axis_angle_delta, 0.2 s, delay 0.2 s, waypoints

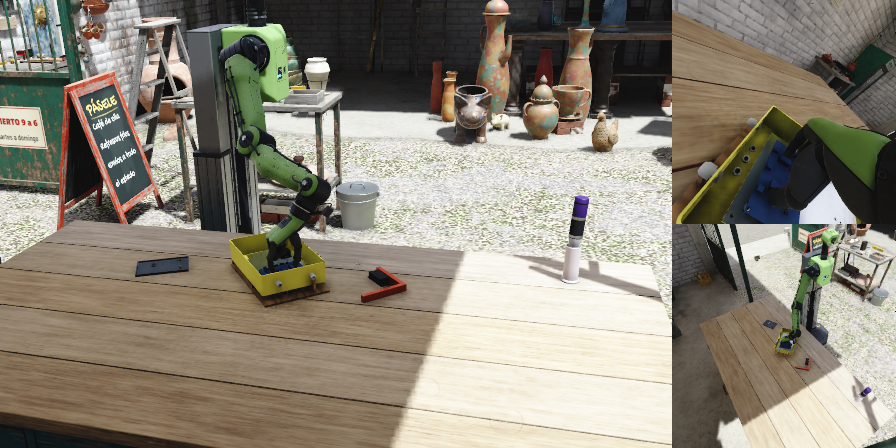R 394 -618 818, 0 1 -100, -69 -73 0, 29, tips 15 18 124, 15 79 126, 6 45 63, -10 43 56. Base. Camera 1126 -2126 1590, -33 87 -37, 94 35 -3

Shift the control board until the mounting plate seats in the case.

position: -0.1 0.2 0.2; rotation: -0.18 0.22 -0.96 0.1; gripper: 1.4; thumb: 0.3 1.6 -0.3; index: 0.1 -1.7 -0.2; middle: 0.0 0.0 0.0; ring: 0.0 0.0 0.0
base: 0.0 0.0 0.0
